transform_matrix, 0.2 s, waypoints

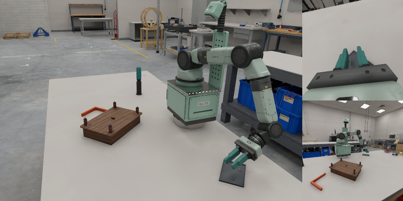R 91 496 72, 88 8 -48, 10 -100 0, 28. Camera 673 1123 659, -33 -87 -37, -94 35 1
matrix: 0.473 0.096 0.876 0.091 0.047 -0.995 0.084 0.496 0.880 0.001 -0.476 0.072; gripper: 0.028

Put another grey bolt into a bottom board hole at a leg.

matrix: 0.473 0.114 0.874 0.082 0.055 -0.994 0.099 0.506 0.880 0.001 -0.476 0.054
